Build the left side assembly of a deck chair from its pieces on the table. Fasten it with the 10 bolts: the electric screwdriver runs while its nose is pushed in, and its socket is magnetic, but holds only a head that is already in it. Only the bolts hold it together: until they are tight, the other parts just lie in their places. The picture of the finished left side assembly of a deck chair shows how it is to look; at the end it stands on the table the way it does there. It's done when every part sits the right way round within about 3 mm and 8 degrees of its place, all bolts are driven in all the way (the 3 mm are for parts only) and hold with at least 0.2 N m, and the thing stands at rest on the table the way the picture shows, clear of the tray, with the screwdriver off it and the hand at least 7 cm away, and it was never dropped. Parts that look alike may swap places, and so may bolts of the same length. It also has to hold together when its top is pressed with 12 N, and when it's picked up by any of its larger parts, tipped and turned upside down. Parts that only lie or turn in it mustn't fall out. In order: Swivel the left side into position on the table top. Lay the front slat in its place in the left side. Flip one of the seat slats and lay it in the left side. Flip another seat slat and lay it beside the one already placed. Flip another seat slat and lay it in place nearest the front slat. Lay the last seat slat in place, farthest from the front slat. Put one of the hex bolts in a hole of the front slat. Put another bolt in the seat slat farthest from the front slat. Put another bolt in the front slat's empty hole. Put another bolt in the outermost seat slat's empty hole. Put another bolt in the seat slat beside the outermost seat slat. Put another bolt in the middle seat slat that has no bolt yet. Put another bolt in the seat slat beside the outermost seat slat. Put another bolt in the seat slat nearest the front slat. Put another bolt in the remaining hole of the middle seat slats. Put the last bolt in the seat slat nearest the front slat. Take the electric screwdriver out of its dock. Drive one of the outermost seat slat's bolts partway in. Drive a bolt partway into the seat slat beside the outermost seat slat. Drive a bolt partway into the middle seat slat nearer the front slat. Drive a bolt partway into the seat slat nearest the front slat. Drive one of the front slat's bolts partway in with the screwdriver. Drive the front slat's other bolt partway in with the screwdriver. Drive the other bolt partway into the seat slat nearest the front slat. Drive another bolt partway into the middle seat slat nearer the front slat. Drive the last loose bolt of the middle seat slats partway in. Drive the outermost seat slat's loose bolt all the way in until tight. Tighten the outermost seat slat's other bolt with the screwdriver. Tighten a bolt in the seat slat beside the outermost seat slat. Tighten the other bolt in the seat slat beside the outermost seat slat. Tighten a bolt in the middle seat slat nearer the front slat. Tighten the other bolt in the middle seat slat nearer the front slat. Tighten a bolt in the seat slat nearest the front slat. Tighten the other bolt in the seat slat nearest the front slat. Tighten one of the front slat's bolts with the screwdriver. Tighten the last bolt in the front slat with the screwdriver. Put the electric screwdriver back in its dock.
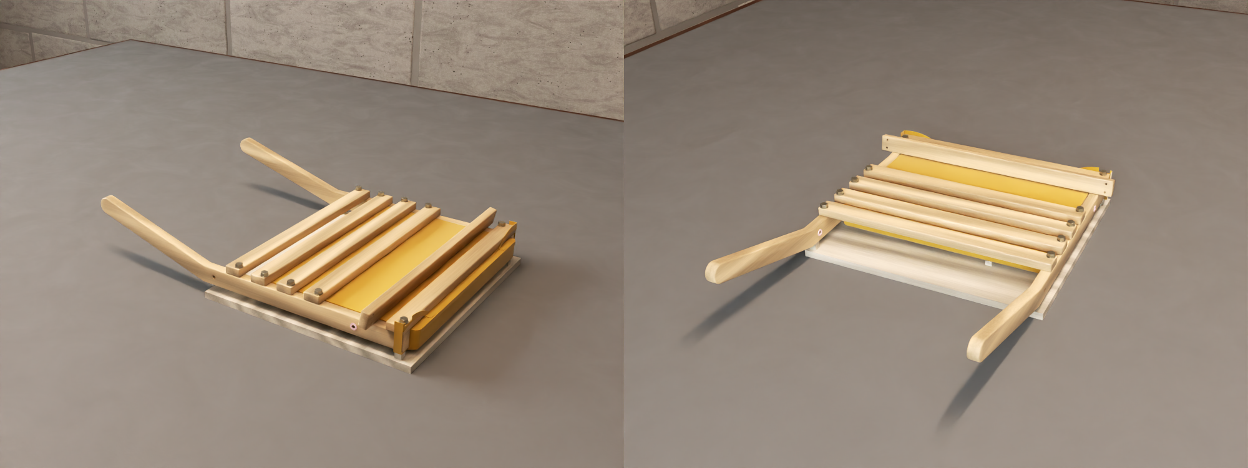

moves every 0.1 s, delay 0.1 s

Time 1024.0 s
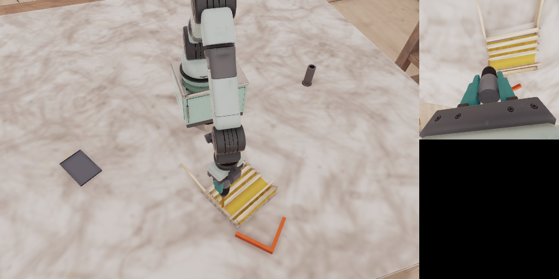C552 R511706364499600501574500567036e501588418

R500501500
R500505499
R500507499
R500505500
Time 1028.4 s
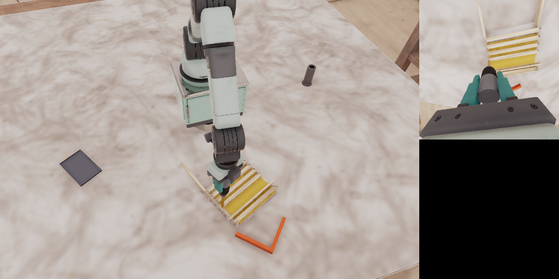C552 R511706364499600501574500567036e501588418

hold
hold
hold
hold
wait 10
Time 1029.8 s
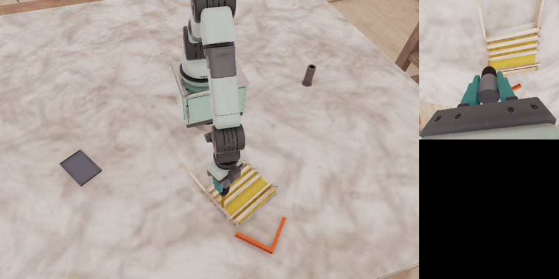C552 R511706364499600501574500567036e501588418

hold
hold
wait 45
R500499501
R499497502499500499500
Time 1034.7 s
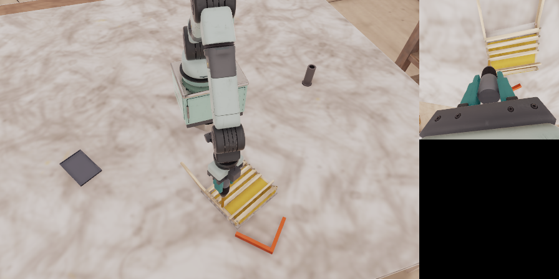C552 R511706364499600501574500567036e501588419

R495497505496500496500
R492498509493500494500
R491499511492500493500
R490499511492500493500
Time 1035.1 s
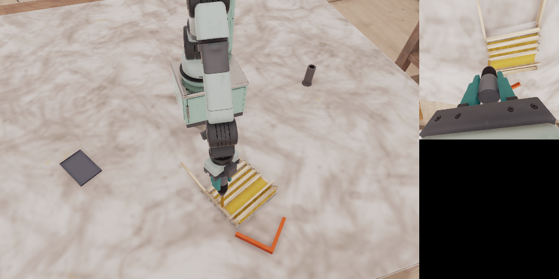C552 R509706367506600493574500567036e495584423

R491499509493500493500
R492500508494500494500
R493501508494500494500
R493502509493500493500
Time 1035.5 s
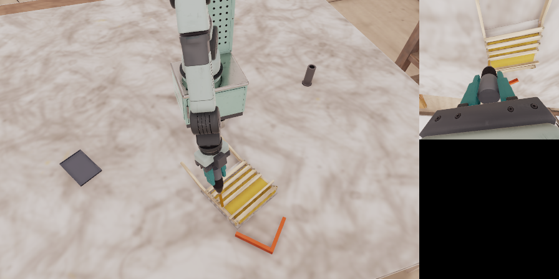C552 R505707371515597483574500567036e486582425

R492502509493499493500
R492501509494500494500
R495500506496500496500
R499499502
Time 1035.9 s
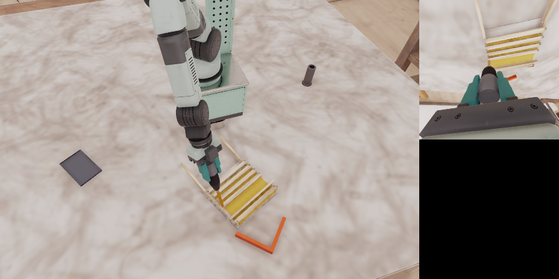C552 R502708375524593473574500567036e471583428

R501495499501500501500
R502491497503500503500
R505489494507500506500
R508490492511500509500
